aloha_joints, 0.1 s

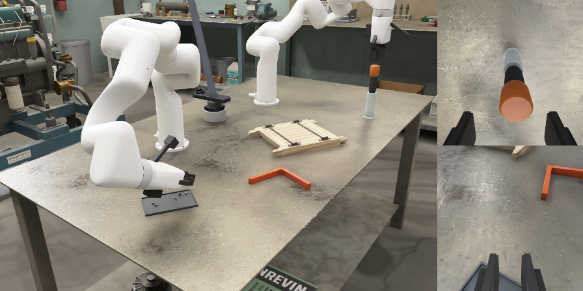R joints -46 47 -17 88 40 108 -162, 385 -605 80, 6 90 -44, 100 -7 0, 20. L joints 106 -58 -75 100 -56 97 -149, 556 384 271, 0 0 -100, -2 -100 0, 62. Camera 1088 -1303 596, -58 71 -39, 78 62 -3
[1.842, -1.020, -1.309, 1.753, -0.976, 1.692, -2.594, 0.70, -0.799, 0.820, -0.303, 1.543, 0.702, 1.881, -2.822, 0.23]

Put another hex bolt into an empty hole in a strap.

[1.843, -1.020, -1.310, 1.752, -0.975, 1.692, -2.594, 0.70, -0.892, 0.951, -0.297, 1.339, 0.642, 1.979, -2.853, 0.23]
